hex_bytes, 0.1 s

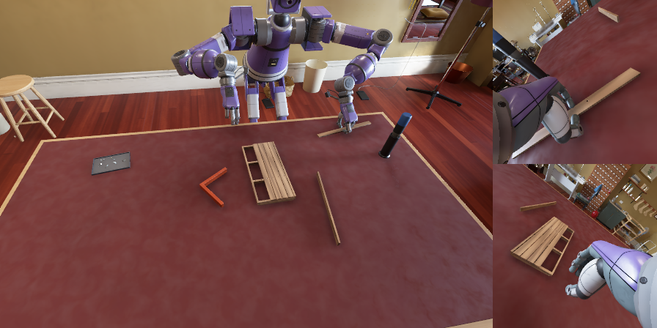R -43 648 869, 0 100 0, 15 0 -99, 27, tips 15 26 125, 24 68 126, 7 68 126, -10 40 66. L 490 793 978, 0 100 0, -33 0 94, 7, tips 18 -32 105, 18 -63 107, 6 -45 63, -10 -44 55. Base. Camera 789, 1 73 68, 100 -2 0

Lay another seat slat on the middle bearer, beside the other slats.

800800800800800800B9E800800800800800800800800800800800800800800800800800800FFF800800800800800800800800800800800800800800800
